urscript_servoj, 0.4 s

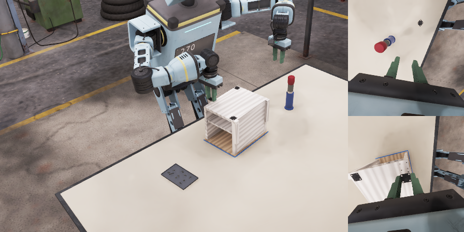R joints 98 40 -81 118 -95 96 161, 404 -154 240, 0 0 -100, -99 -11 0, 26. L joints 112 66 -93 121 -88 90 -35, 399 309 262, -1 1 -100, -100 -1 1, 34. Torso joints 476. Base. Camera 1653 -1160 1272, -69 44 -57, 59 80 -10
servoj([1.7079, 0.7059, -1.4072, 2.0645, -1.6525, 1.6800, 2.8033]) # right
rq_move(195) # right
servoj([1.9568, 1.1465, -1.6290, 2.1130, -1.5309, 1.5732, -0.6031]) # left
rq_move(177) # left
set_torso([0.476])
set_base([0.000, 0.000, 0.0000])

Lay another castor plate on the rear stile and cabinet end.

servoj([1.6974, 0.7059, -1.4128, 2.0602, -1.6655, 1.6708, 2.7974]) # right
rq_move(207) # right
